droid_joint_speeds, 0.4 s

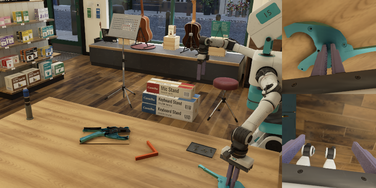R joints 102 19 -84 82 -80 101 -115, 485 -64 244, 0 0 -100, -1 -100 0, 128. L joints 53 103 -97 45 -47 67 1, 121 807 40, 6 -2 -100, 94 -35 6, 10. Torso joints 310. Base. Camera 74 1874 868, 39 -84 -37, -90 -43 1

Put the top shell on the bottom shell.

[0.00, 0.00, 0.00, 0.00, 0.00, 0.00, 0.00, 0.00, -0.09, 0.11, 0.26, 0.22, -0.18, 0.03, 0.25, 1.00, 0.000, 0.000, 0.000, 0.000]
